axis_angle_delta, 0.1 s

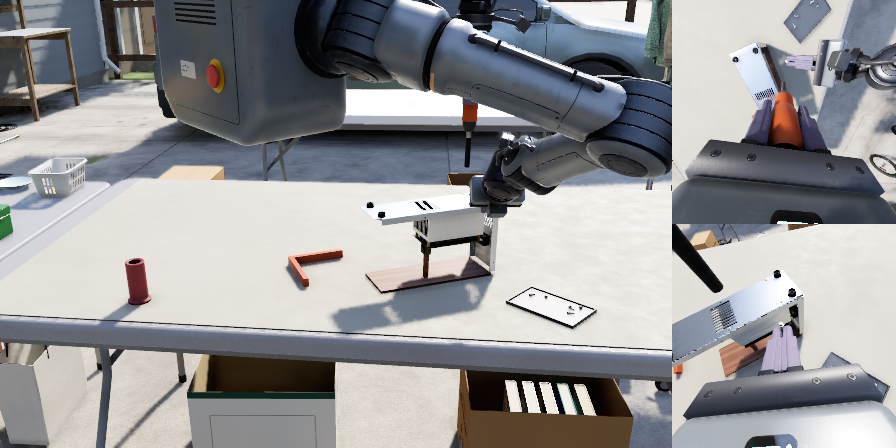R 464 -92 199, 53 64 -56, 77 -64 0, 2. L 447 -47 412, 0 0 -100, -76 -65 0, 35. Base. Camera -522 -924 642, 55 75 -36, 80 -60 -2

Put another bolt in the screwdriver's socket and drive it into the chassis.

right position: -1.1 1.6 2.2; rotation: 0.59 -0.41 0.70 13.0; gripper: 0.0
left position: 0.0 0.0 -0.6; gripper: 2.5
base: 0.0 0.0 0.0
